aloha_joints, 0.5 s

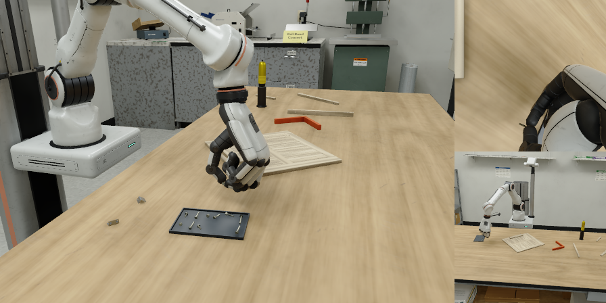R joints 22 34 82 -21 65 -39, 619 -238 804, -51 -10 -86, 86 -4 -50, 0, tips 24 56 155, 26 77 156, 9 63 97, -14 59 86, -30 57 78. Torso joints 380. Base. Camera 858 -972 1167, -28 90 -34, 96 29 -1
[0.378, 0.588, 1.435, -0.375, 1.137, -0.674, 0.00, 0.024, 0.056, 0.155, 0.026, 0.077, 0.156, 0.009, 0.063, 0.097, -0.014, 0.059, 0.086, -0.030, 0.057, 0.078, 0.380, 0.000, 0.000, 0.000]

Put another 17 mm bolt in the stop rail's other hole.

[0.101, 0.412, 1.727, -0.801, 0.978, -0.144, 0.00, 0.024, 0.058, 0.154, 0.026, 0.075, 0.156, 0.009, 0.063, 0.097, -0.014, 0.058, 0.086, -0.030, 0.057, 0.078, 0.380, 0.000, 0.000, 0.000]
